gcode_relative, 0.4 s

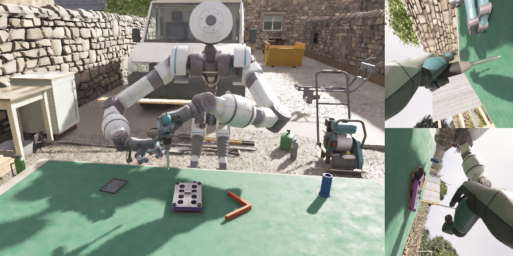R 811 -193 154, 92 38 -11, -34 90 28, 15, tips 24 33 133, 26 83 135, 9 54 93. L 918 -118 287, 91 -10 -40, 10 100 -3, 0, tips 84 -119 98, 30 -39 90, 7 -40 73. Base. Camera 1922 125 689, -94 -12 -33, -13 99 0

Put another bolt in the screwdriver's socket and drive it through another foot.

T1 G91 G1 X-5.4 Y-22.7 Z4.5 A5.9 B9.7 C-10.6 S15.5
T2 G91 G1 X11.9 Y21.0 Z-2.7 A-0.4 B0.1 C2.0 S0.0
